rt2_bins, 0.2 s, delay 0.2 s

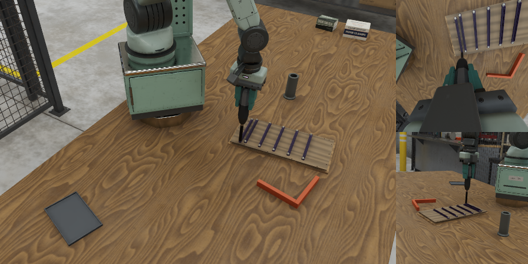R 238 210 171, -3 1 -100, 62 78 -1, 30. Camera 1068 -148 809, -74 19 -65, 24 97 1

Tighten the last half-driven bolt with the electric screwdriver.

0 128 128 128 128 128 128 255
